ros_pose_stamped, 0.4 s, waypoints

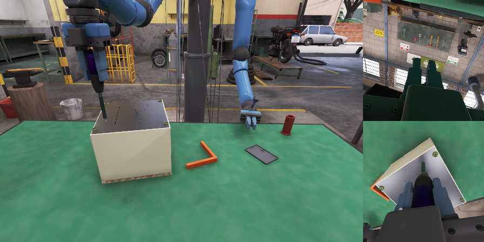R 680 -419 370, 0 1 -100, -30 -95 -1, 31. L 498 152 87, 94 -35 0, 35 94 0, 12. Base. Camera 1195 -246 492, -88 10 -46, 10 99 1
right_pose: {position: {x: 0.6801, y: -0.4193, z: 0.3696}, orientation: {x: -0.989, y: 0.150, z: 0.000, w: 0.003}}
right_gripper: {position: 0.0313}
left_pose: {position: {x: 0.4975, y: 0.1518, z: 0.0871}, orientation: {x: 0.127, y: 0.695, z: -0.124, w: 0.696}}
left_gripper: {position: 0.0115}
base: {forward: 0.0000, left: 0.0000, turn_left: 0.000}

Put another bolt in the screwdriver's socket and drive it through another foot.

right_pose: {position: {x: 0.6896, y: -0.4521, z: 0.3546}, orientation: {x: -0.983, y: 0.185, z: 0.002, w: 0.000}}
right_gripper: {position: 0.0214}
left_pose: {position: {x: 0.4966, y: 0.1521, z: 0.0867}, orientation: {x: 0.127, y: 0.694, z: -0.124, w: 0.698}}
base: {forward: -0.0001, left: 0.0001, turn_left: 0.000}
